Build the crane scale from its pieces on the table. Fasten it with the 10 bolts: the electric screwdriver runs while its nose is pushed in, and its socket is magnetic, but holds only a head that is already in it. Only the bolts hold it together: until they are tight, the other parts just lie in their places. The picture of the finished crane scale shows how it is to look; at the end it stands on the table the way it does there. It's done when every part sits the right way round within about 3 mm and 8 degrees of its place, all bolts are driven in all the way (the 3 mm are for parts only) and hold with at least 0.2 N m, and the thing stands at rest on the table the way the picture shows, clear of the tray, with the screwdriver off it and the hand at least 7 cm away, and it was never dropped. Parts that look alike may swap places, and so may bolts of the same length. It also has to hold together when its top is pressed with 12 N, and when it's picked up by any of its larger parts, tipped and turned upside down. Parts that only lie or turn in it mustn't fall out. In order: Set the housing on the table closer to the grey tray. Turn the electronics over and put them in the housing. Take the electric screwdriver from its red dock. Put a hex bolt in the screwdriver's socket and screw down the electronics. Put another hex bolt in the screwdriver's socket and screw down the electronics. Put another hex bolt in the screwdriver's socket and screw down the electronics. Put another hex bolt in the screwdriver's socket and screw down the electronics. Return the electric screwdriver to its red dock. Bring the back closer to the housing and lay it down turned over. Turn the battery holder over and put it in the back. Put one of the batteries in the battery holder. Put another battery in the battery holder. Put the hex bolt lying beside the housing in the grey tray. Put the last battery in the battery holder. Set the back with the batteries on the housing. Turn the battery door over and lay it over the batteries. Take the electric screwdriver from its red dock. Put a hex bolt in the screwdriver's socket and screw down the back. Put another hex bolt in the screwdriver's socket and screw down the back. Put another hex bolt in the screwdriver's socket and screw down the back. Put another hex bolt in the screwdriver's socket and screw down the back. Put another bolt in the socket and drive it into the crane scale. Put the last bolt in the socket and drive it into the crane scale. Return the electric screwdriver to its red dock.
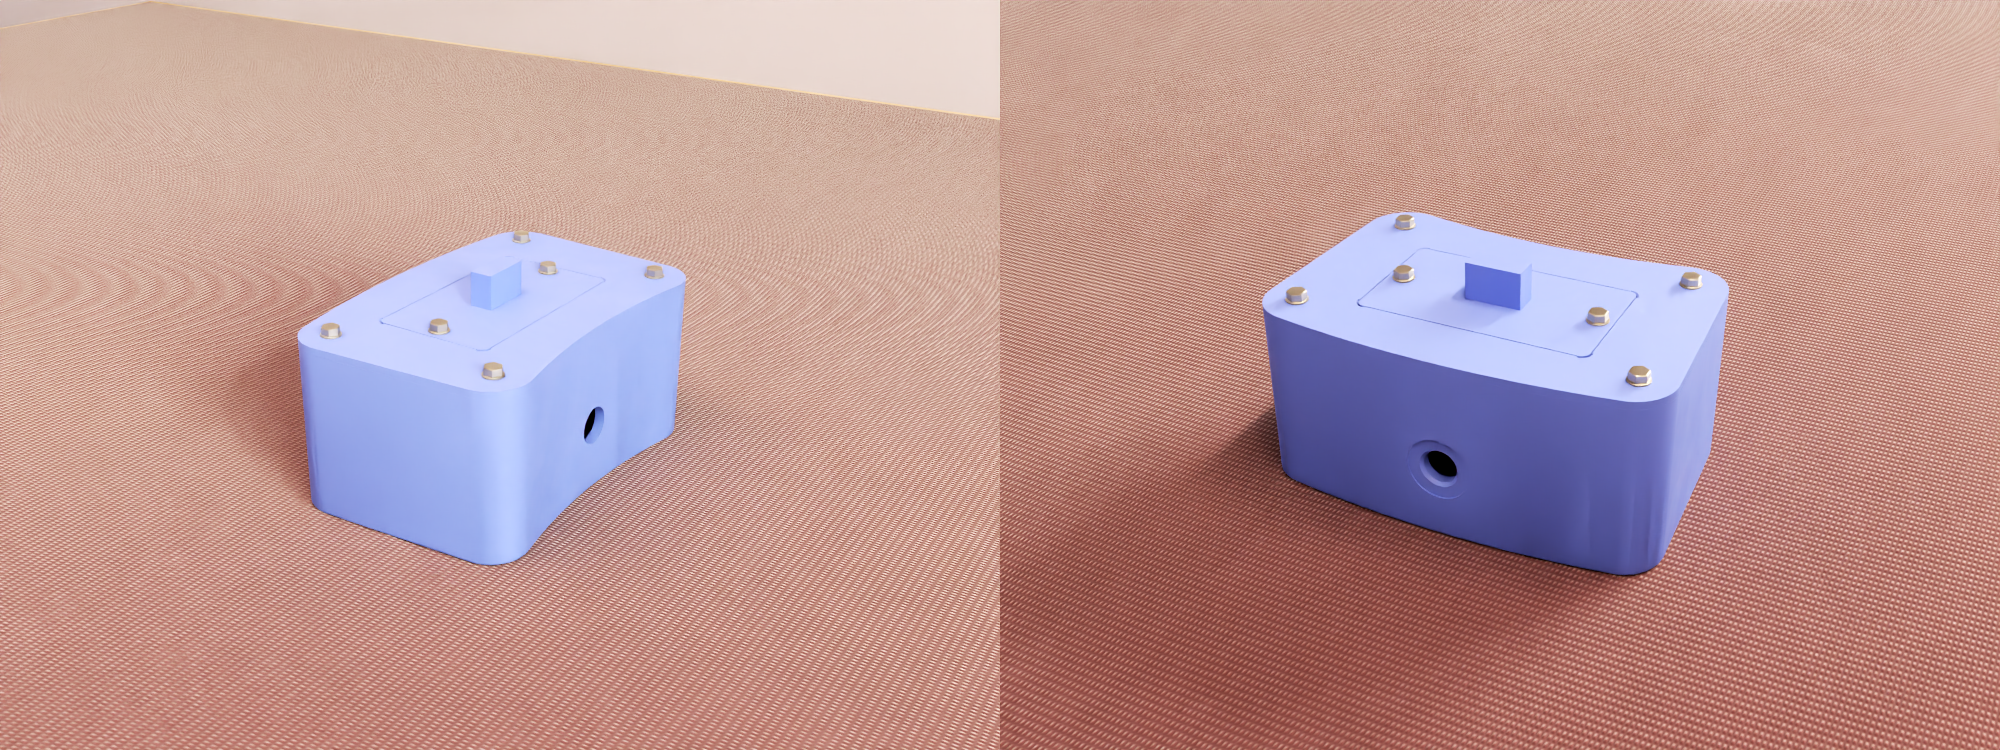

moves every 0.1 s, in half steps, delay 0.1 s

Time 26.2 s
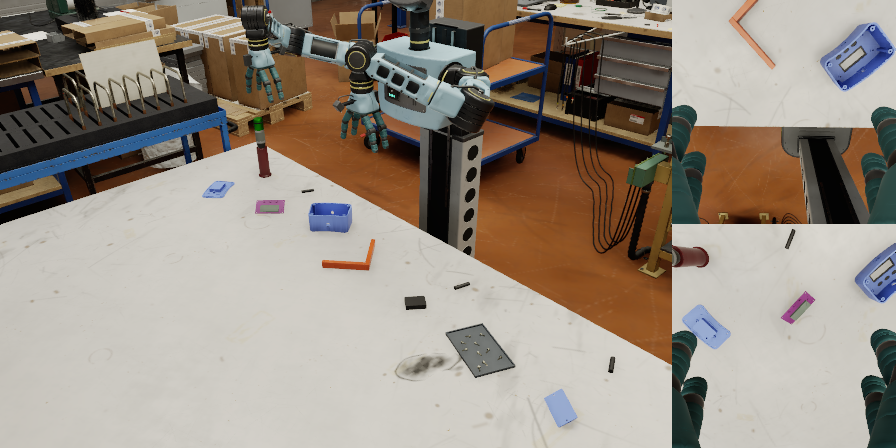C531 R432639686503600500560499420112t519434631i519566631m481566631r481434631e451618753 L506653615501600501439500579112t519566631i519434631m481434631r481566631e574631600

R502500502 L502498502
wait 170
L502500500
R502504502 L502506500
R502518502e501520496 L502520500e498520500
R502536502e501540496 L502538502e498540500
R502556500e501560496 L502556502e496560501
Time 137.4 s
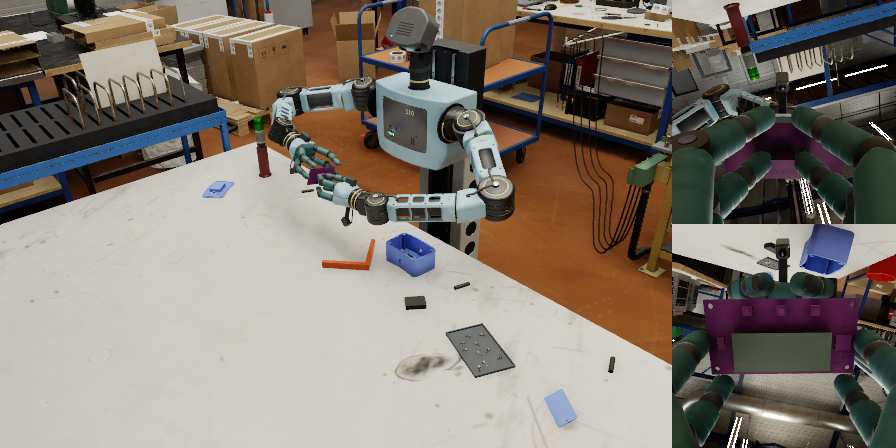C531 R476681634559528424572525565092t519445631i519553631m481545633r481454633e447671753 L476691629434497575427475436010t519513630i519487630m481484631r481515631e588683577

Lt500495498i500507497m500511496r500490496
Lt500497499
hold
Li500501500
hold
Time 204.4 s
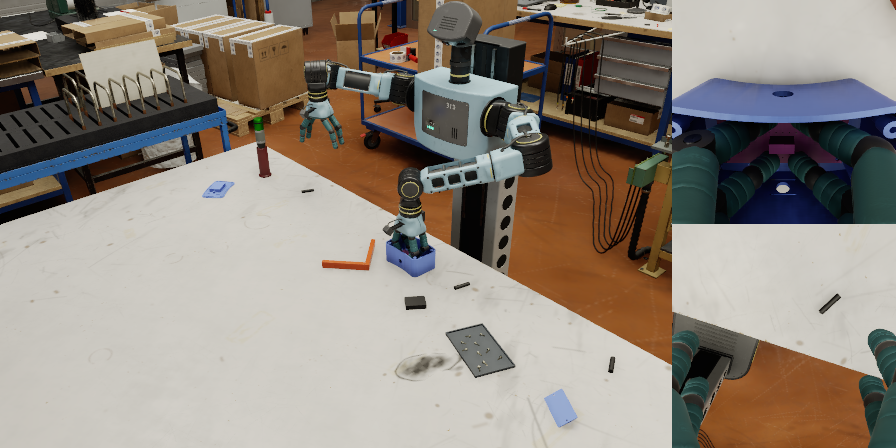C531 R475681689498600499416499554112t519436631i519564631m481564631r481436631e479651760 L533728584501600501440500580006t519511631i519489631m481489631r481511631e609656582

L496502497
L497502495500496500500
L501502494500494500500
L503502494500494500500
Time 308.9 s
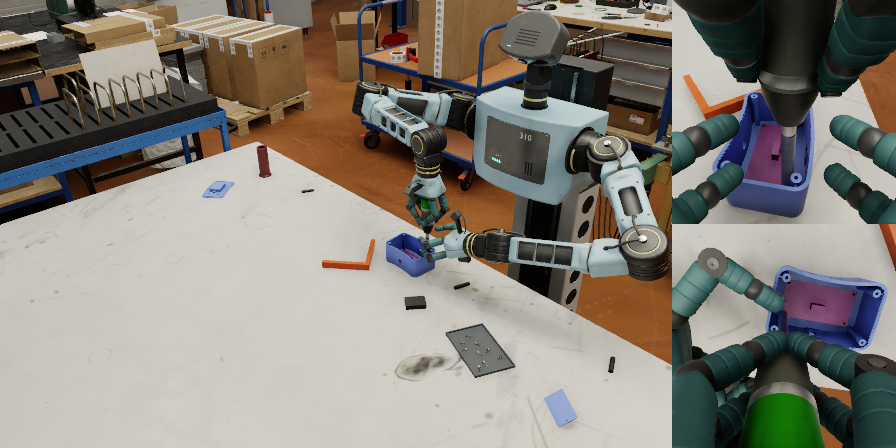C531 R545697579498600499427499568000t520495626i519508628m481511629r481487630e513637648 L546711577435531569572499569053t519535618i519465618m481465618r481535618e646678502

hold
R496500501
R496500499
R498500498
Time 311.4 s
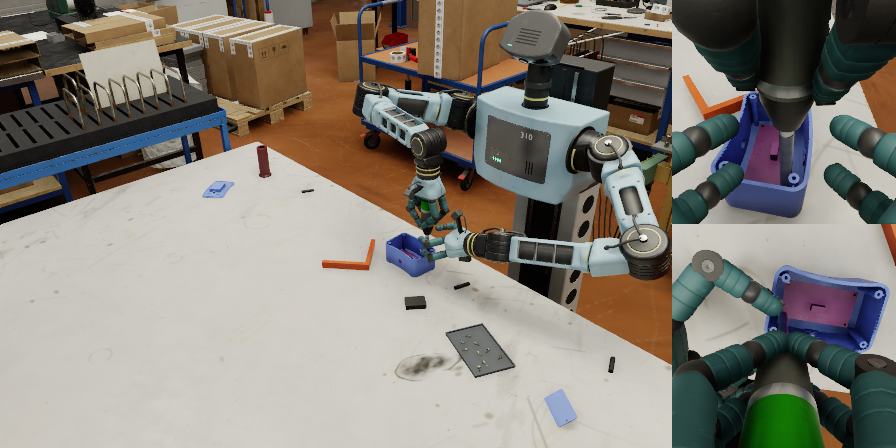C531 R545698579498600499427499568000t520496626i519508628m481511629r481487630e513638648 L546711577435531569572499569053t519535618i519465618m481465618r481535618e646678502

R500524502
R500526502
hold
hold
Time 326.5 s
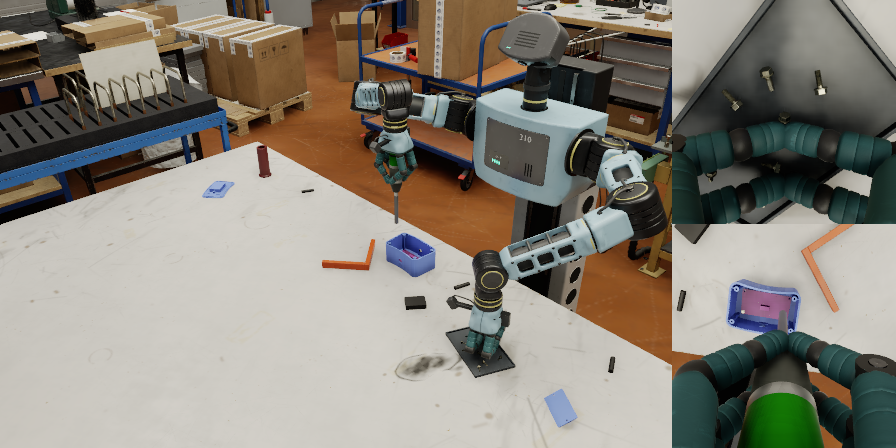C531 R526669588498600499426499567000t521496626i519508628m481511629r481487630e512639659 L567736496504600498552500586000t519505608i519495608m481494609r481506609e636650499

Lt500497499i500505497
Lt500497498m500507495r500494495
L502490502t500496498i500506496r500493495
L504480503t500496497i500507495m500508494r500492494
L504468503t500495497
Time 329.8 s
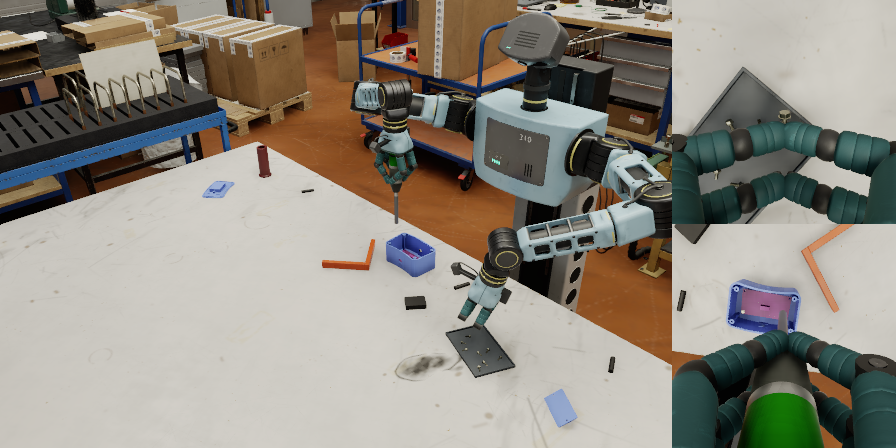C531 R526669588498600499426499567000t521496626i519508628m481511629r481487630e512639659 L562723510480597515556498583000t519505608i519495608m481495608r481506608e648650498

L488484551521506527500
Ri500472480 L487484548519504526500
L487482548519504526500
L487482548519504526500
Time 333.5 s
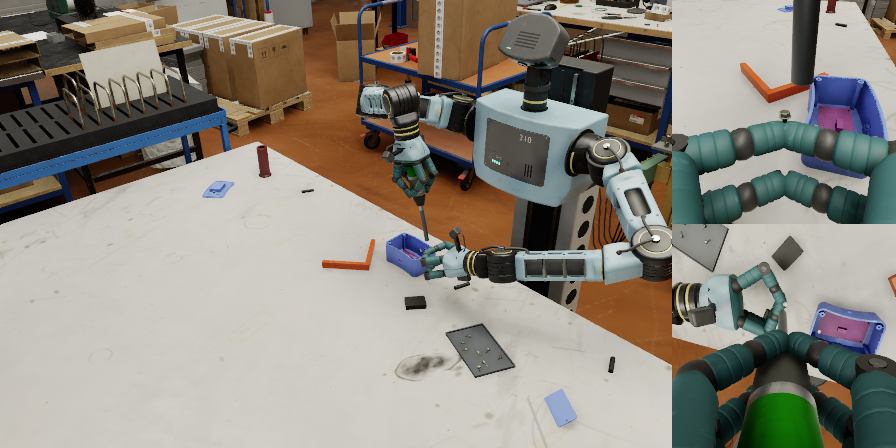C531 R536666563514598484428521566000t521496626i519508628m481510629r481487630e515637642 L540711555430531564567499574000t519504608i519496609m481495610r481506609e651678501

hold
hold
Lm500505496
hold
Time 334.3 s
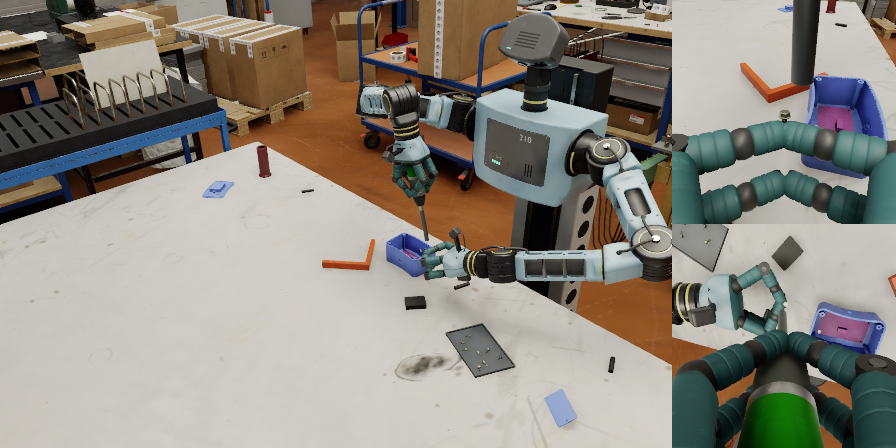C531 R536666563514598484428521566000t521496626i519508628m481510629r481487630e515637642 L540711555430531564567499574000t519504608i519496609m481495610r481506610e651678501

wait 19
L502498502
L507490505
L513480509
L512476511
L508478510e506498501
L505486507500502500500
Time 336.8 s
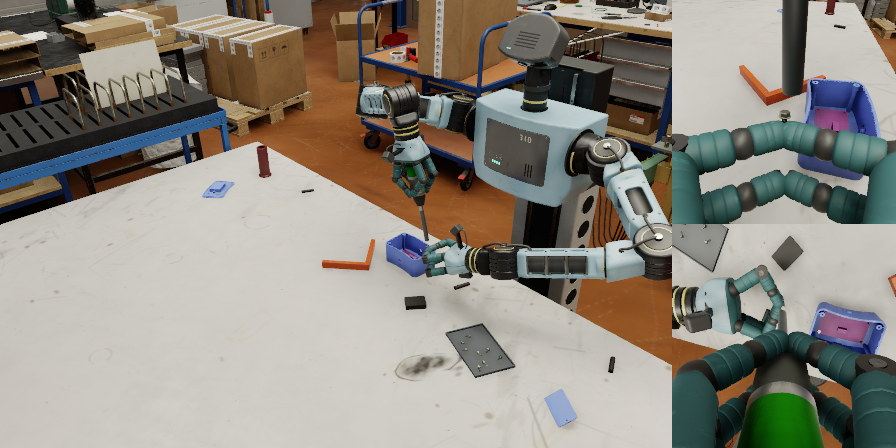C531 R536666562514598484428521566000t521496626i519508628m481510629r481487630e515637642 L541709556429531563567500575000t519504608i519496609m481495610r481506610e652676501

L501492504
hold
hold
hold
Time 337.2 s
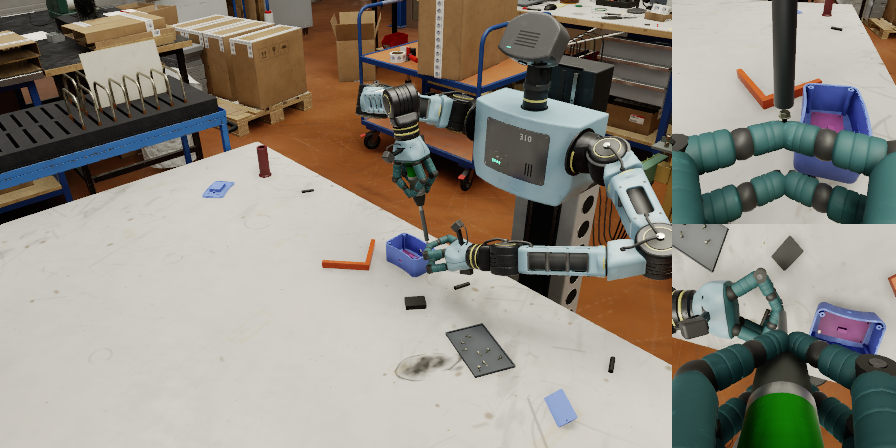C531 R536666563514598485428521566000t521496626i519508628m481510629r481487630e515636642 L542707557430532564567499574000t519504608i519496609m481495610r481506610e653676501

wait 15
R502500502
R500502502
R500506502
R502508500
R504508501
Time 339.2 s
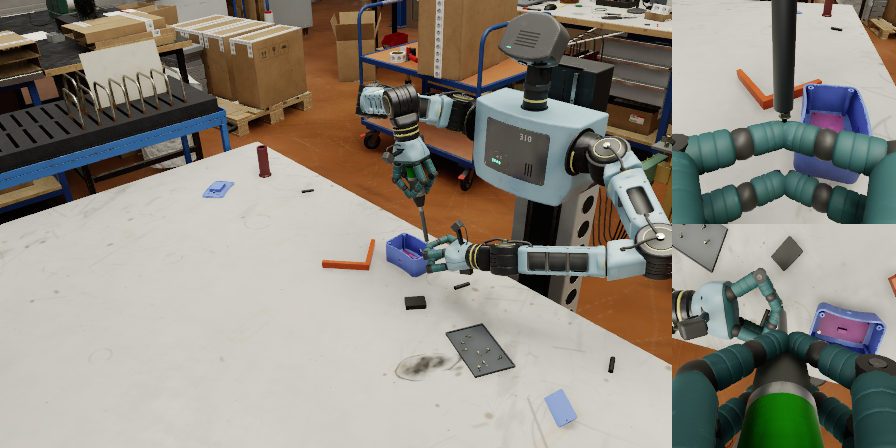C531 R536666562514598485428521566000t521496626i519508628m481510629r481487630e515637642 L542707557430531564567499574000t519504608i519496609m481495610r481506610e653677501

R504506501
R504506501
R502504500 Li500504497
hold
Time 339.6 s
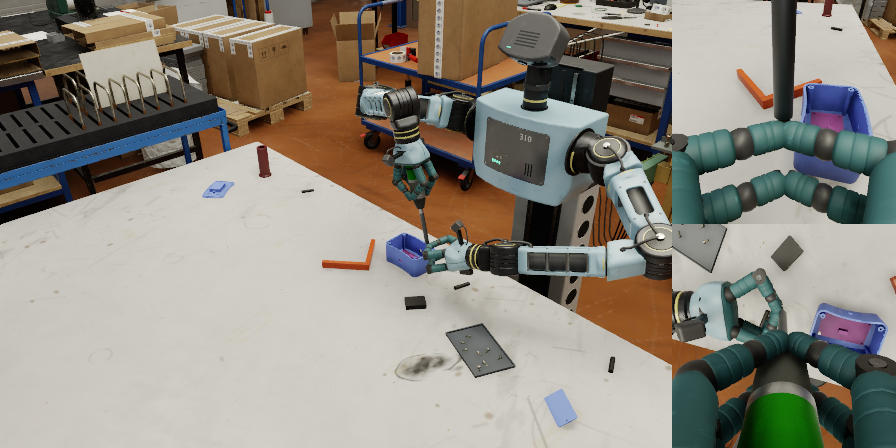C531 R536668562514598485428521566000t521496626i519508628m481510629r481487630e515637642 L542708557430531564567499574000t519504609i519495609m481495610r481506610e653677501

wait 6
R502500500
R500498500498498502500
R500498500495478503500
R502498500491454506500
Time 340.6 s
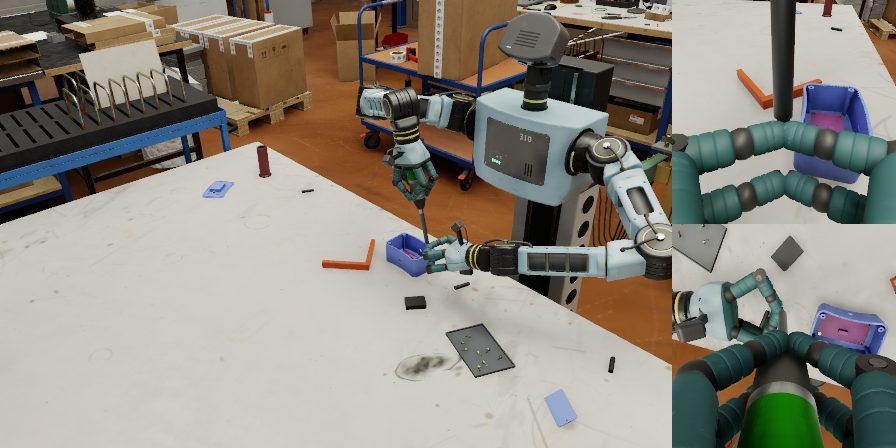C531 R536668562514598485427521565000t521496626i519508628m481510629r481487630e515637641 L542708557430531564567499574000t519504609i519495609m481495610r481506610e653677501

R504500503488434510500
R506500503486424511500
R505500505485420513500
R503500507485420513500
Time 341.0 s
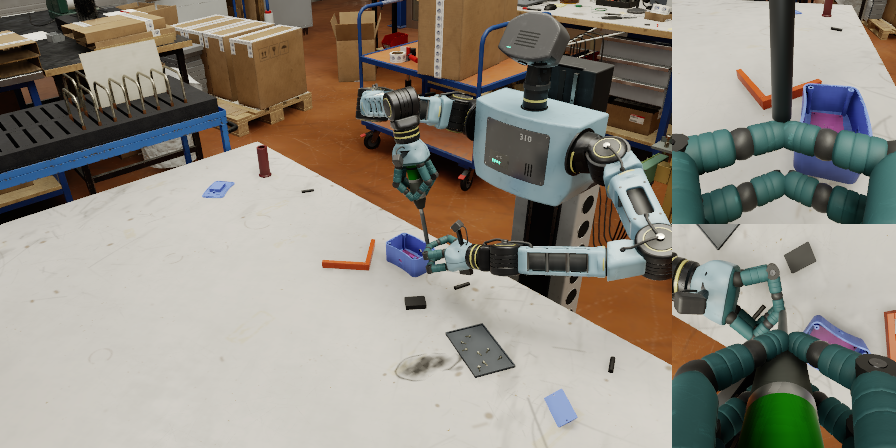C531 R536668562515598483408520535000t521496626i519508628m481510629r481487630e514638641 L542708557430531564567499574000t519504609i519496609m481495610r481506610e653677501

R501500506488420512500
R497502504488420512500
R498500500488420512500
R498500500488426512500
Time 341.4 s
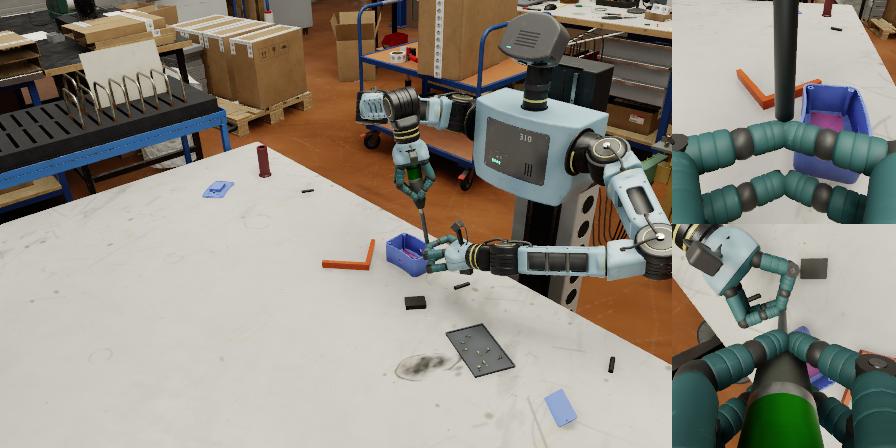C531 R536668563515597483401514490000t521496626i519508628m481510629r481487630e514641641 L542708557430531564567499574000t519504609i519495609m481495610r481506610e653677501

R500500500493464505500 Lt500497498m500506496r500494496
R502500502502514498500e502494502 Li500505496m500507495r500493495
R504500503508552491500 Li500506496
R502498502512572490500 Lt500496497i500507495m500508494r500492494
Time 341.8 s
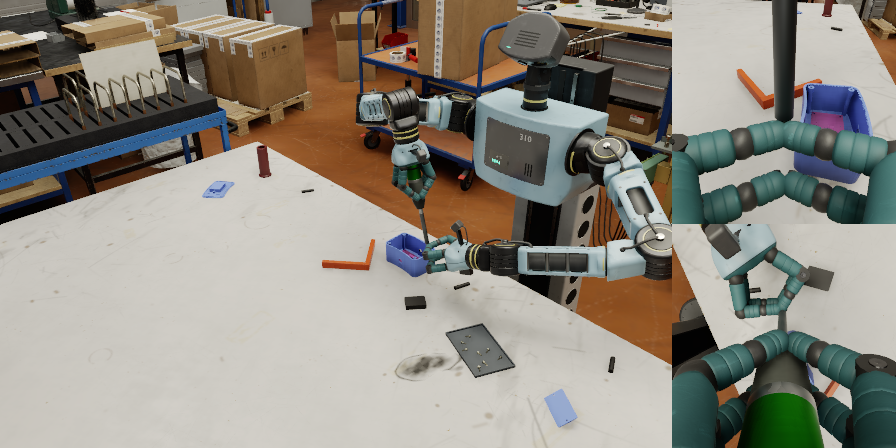C531 R535668562516597482404511474000t521496626i519508628m481510629r481487630e514642640 L542708557430531564567499574000t519504609i519495609m481495610r481506610e653677501

R502498502512578488500
R502500500512580488500 Lt500495496i500508494m500509493r500491493
R504500503512582488500 Li500508493
R504500503512582488500 Li500509493m500510492r500490493
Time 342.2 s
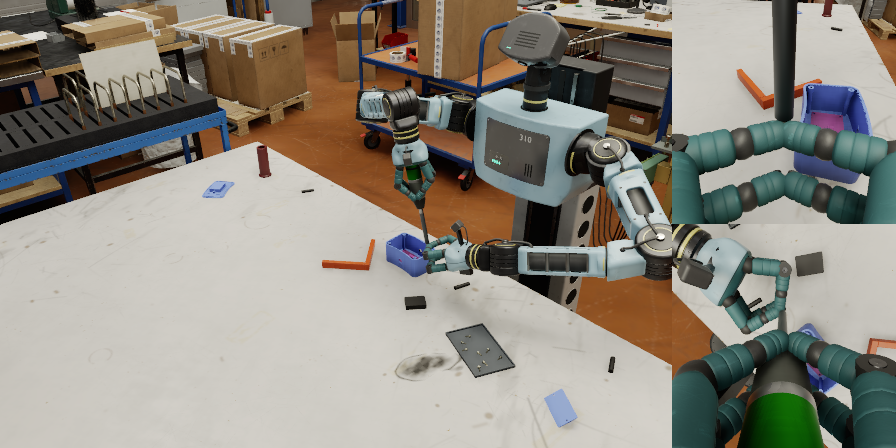C531 R536668562515597483403518518000t521496626i519508628m481510629r481487630e514640641 L542708557430531564567499574000t519504609i519495609m481495610r481506609e653677501

R502498502512580488500 Lt500494495r500490492
R500498502512578488500
R500496502510558492500
hold
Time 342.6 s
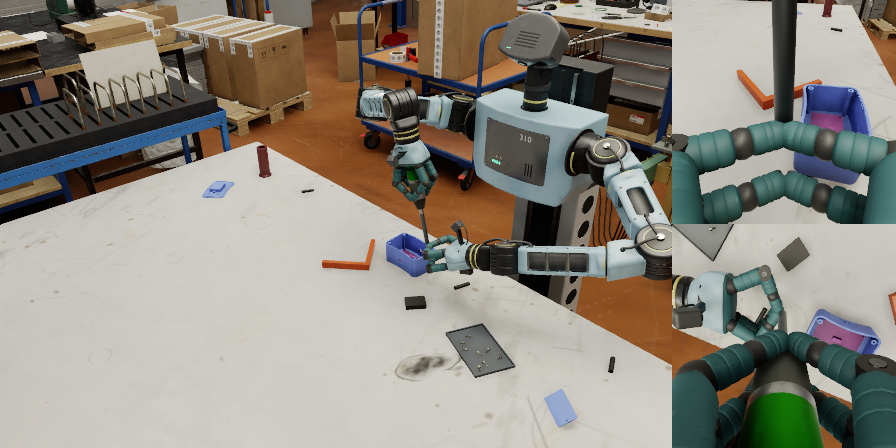C531 R536668562514598484422521559000t521496626i519508628m481510629r481487630e514638641 L542707557430531564567499574000t519504609i519495609m481495610r481506609e653677501

hold
hold
hold
hold
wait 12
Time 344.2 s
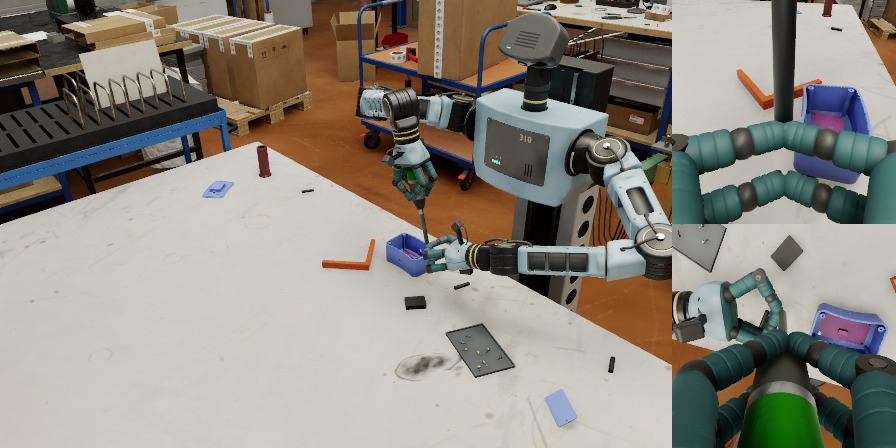C531 R536668562514598485428521566000t521496626i519508628m481510629r481487630e515638641 L542707557430531564567499574000t519504609i519495609m481495610r481506609e653677501

hold
Lt500496497i500507495m500508494r500492495
Lt500499499i500502498m500503498r500497498
Lt500501500i500499500m500499500r500501500
Lt500503500i500497500m500497500r500503500
Lt500506500i500495500m500495499r500505499
Lt500507500i500493500m500494499r500505499
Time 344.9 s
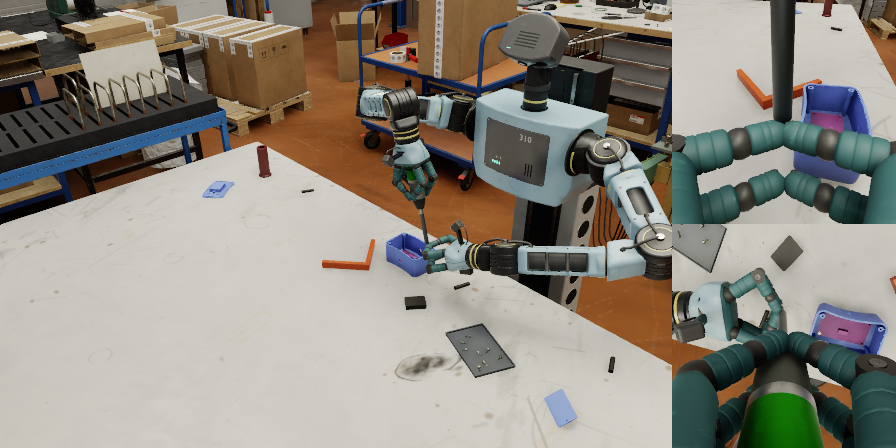C531 R536668562514598485428521566000t521496626i519508628m481510629r481487630e515638641 L542707557430531564567499574000t519506609i519494609m481493610r481508610e653677501

Li500495500
hold
Lm500499500
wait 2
R500492508500500502500
R501492515503500505500 Lt500506500i500494500m500494500r500506500
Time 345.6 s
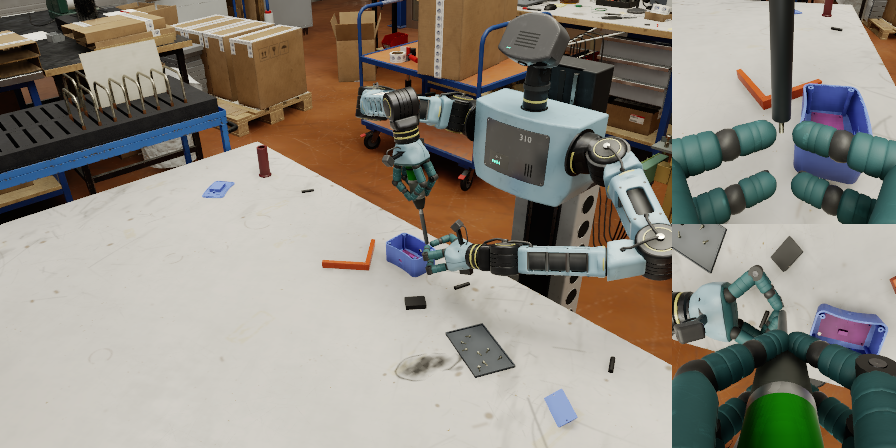C531 R536668562514598484428521566000t521496626i519508628m481510629r481487630e515638641 L542707557430531564567499574008t519512609i519488609m481488609r481512609e653677501

R503510529508500510500 Lt500515503i500485503m500485503r500515503
R506536544515500517500 Lt500522509i500478509m500478509r500522509
R507560556520500522500e495500517 Li500482508m500482508
R509572561524500525500 L501500504
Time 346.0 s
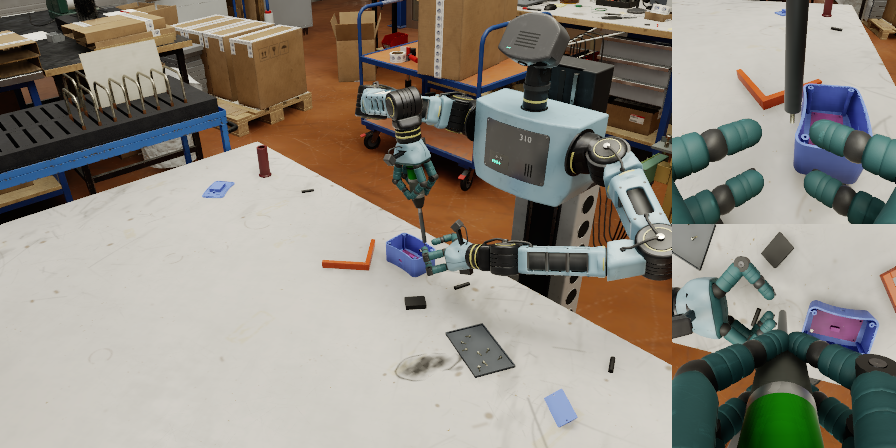C531 R536669566509599488427515567000t521496626i519508628m481510629r481487630e514637643 L542707557430531564567499574033t519526613i519476613m481476613r481524613e653677501

R509572549519500520500 L496498520500504500500
R508568530 L491500537500510500500e476520506
R503564515 L488506553500512502500
R501562506 L486514560500510502500
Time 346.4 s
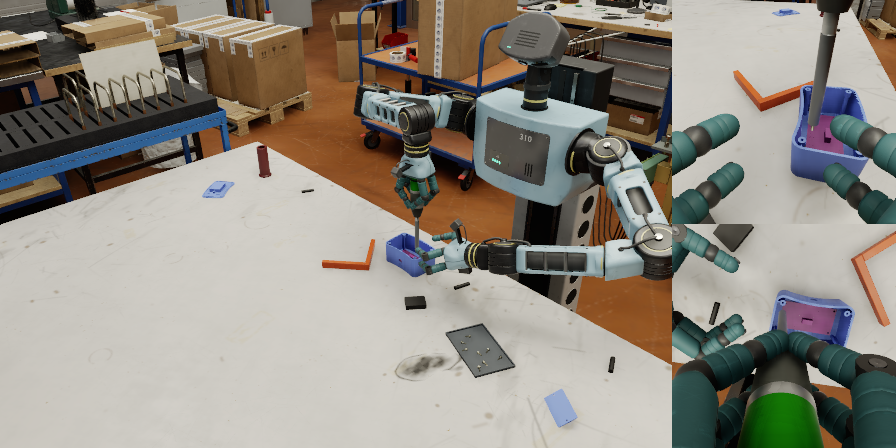C531 R537680573498600498426500568000t521496626i519508628m481510629r481487630e513639645 L541707558431531565568499573053t519535618i519466618m481465618r481535618e651677501

R499560504 L486520562
R502552502 L487522559500504500500
R502536502 L492516541
hold
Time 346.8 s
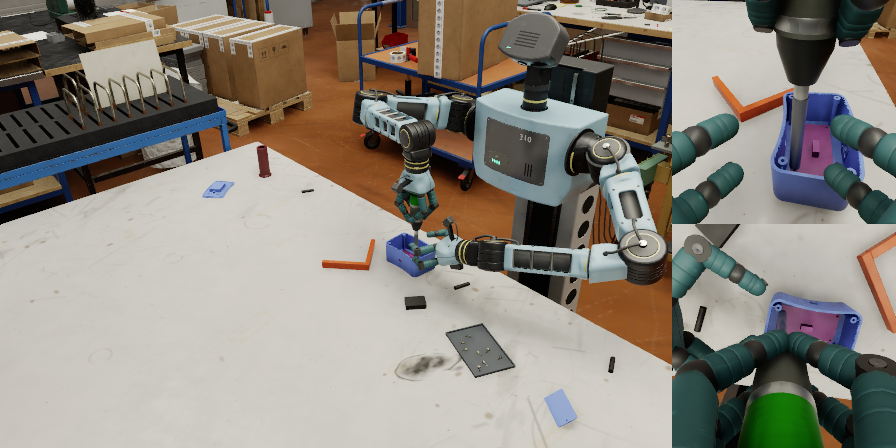C531 R537692574497600499426499568000t521496626i519508628m481510629r481487630e512643646 L538710568434531568572500569054t519535618i519465618m481465618r481535618e645681503

hold
Rr500533478
hold
hold
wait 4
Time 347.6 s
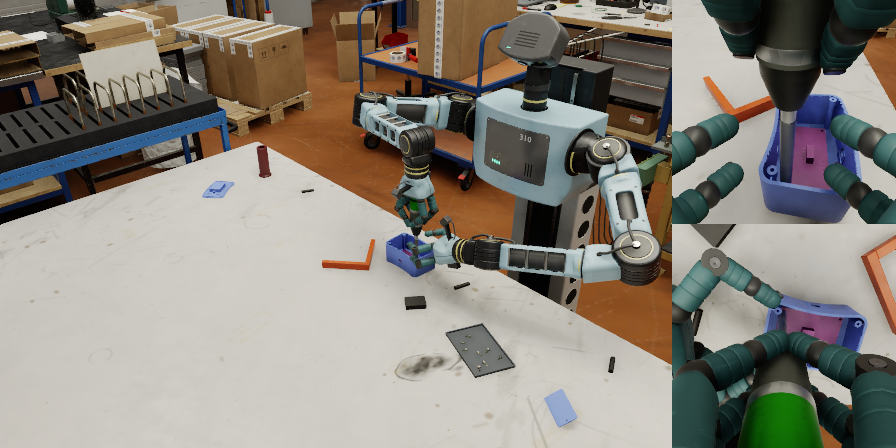C531 R537694574498600499426499568000t521496626i519508628m481510629r481487630e512644646 L538711571434531569572500569054t519535618i519465618m481465618r481535618e643682503

hold
hold
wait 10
R500500500
R498502498
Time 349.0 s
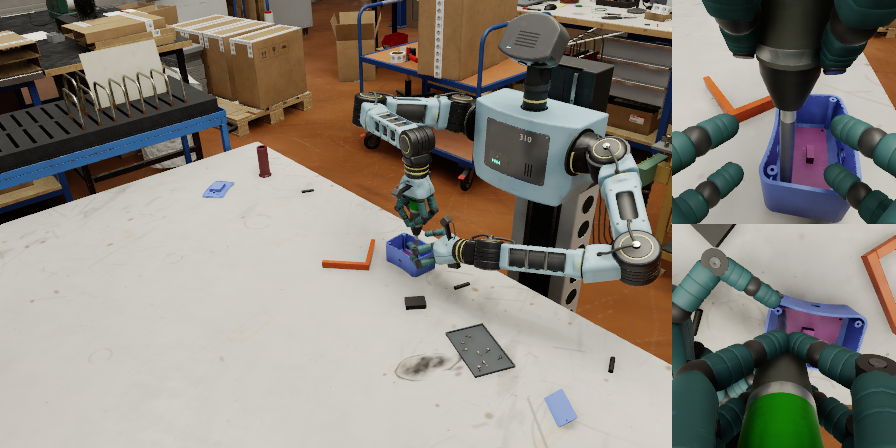C531 R537694574498600499426499568000t521496626i519508628m481510629r481487630e512644646 L538711571434531569572500569054t519535618i519465618m481465618r481535618e643682503

R498506498
R498506498
R498506500
R500504500
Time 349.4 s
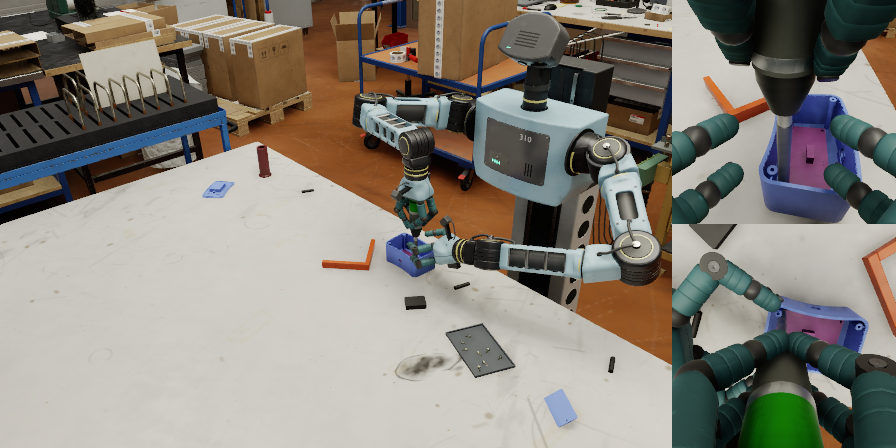C531 R537695573498600499426499568000t521496626i519508628m481510629r481487630e512645645 L538712571434531569572500569054t519535618i519465618m481465618r481535618e643682503

R502496502
hold
hold
hold
